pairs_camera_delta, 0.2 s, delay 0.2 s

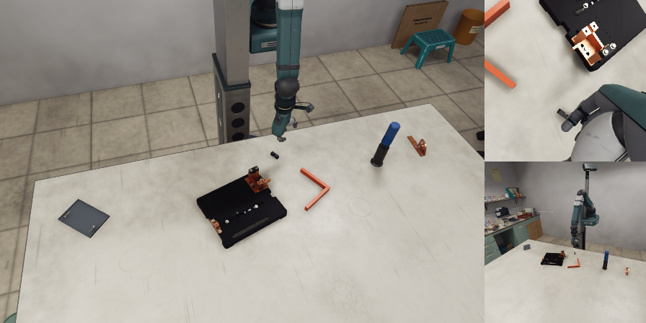R 176 -109 1296, 45 17 88, -62 77 17, 29, tips 15 16 124, 15 78 126, 7 43 74. Base. Camera 1047, 0 -65 -76

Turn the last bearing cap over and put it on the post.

position x=-4 y=+6 z=+8 rotation rx=-7.1 ry=-8.8 rz=-11.3 grip=-1 thumb thumb_x=+0 thumb_y=+0 thumb_z=+0 index index_x=+0 index_y=+1 index_z=+0 middle middle_x=+0 middle_y=+0 middle_z=+0
